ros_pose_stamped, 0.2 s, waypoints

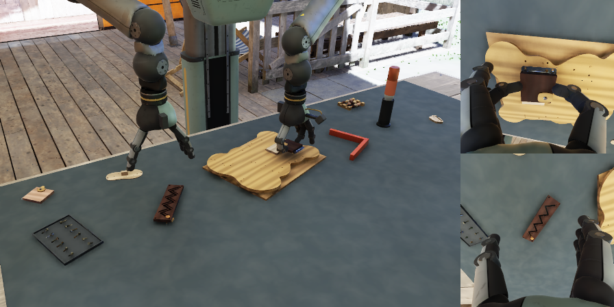R 499 -475 133, 0 0 -100, 0 100 0, 126, tips 0 -75 145, 23 74 147, 0 74 147, -23 74 147. L 513 -72 52, -1 1 -100, 29 -96 -1, 45, tips 0 33 129, 23 -78 145, 0 -30 131, -23 -88 141. Base. Camera 1342 -773 644, -75 44 -50, 51 86 0
right_pose: {position: {x: 0.4993, y: -0.4746, z: 0.1328}, orientation: {x: 0.000, y: -1.000, z: 0.000, w: 0.001}}
right_gripper: {position: 0.1261}
right_thumb: {thumb_x: 0.0000, thumb_y: -0.0753, thumb_z: 0.1451}
right_index: {index_x: 0.0230, index_y: 0.0737, index_z: 0.1467}
right_middle: {middle_x: 0.0000, middle_y: 0.0737, middle_z: 0.1467}
right_ring: {ring_x: -0.0230, ring_y: 0.0737, ring_z: 0.1467}
left_pose: {position: {x: 0.5129, y: -0.0717, z: 0.0519}, orientation: {x: -0.989, y: -0.149, z: 0.004, w: 0.007}}
left_gripper: {position: 0.0449}
left_thumb: {thumb_x: 0.0000, thumb_y: 0.0327, thumb_z: 0.1294}
left_index: {index_x: 0.0230, index_y: -0.0776, index_z: 0.1449}
left_middle: {middle_x: 0.0000, middle_y: -0.0300, middle_z: 0.1312}
left_ring: {ring_x: -0.0230, ring_y: -0.0875, ring_z: 0.1410}
base: {forward: 0.0000, left: 0.0000, turn_left: 0.000}

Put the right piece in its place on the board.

right_pose: {position: {x: 0.4993, y: -0.4744, z: 0.1328}, orientation: {x: 0.000, y: -1.000, z: 0.000, w: 0.001}}
right_index: {index_x: 0.0230, index_y: 0.0736, index_z: 0.1468}
right_middle: {middle_x: 0.0000, middle_y: 0.0736, middle_z: 0.1468}
right_ring: {ring_x: -0.0230, ring_y: 0.0736, ring_z: 0.1468}
left_pose: {position: {x: 0.5136, y: -0.0696, z: 0.0404}, orientation: {x: -0.989, y: -0.145, z: 0.002, w: 0.010}}
left_gripper: {position: 0.0300}
left_thumb: {thumb_x: 0.0000, thumb_y: 0.0267, thumb_z: 0.1264}
left_index: {index_x: 0.0230, index_y: -0.0780, index_z: 0.1448}
left_middle: {middle_x: 0.0000, middle_y: -0.0230, middle_z: 0.1287}
left_ring: {ring_x: -0.0230, ring_y: -0.0874, ring_z: 0.1410}
